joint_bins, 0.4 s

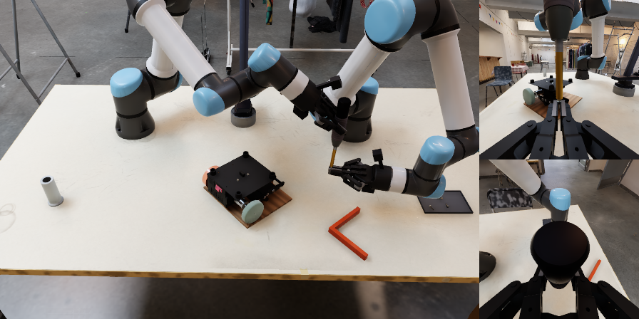R joints 43 23 94 162 62 -25, 431 262 295, 14 76 -63, 98 -18 1, 33. L joints -32 27 119 52 42 -2, 436 284 128, -17 -98 3, -98 17 0, 4. Camera 1334 13 937, -76 -2 -65, -2 100 0

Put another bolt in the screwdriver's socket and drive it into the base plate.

128 129 129 129 128 128 69 128 128 128 128 128 128 1
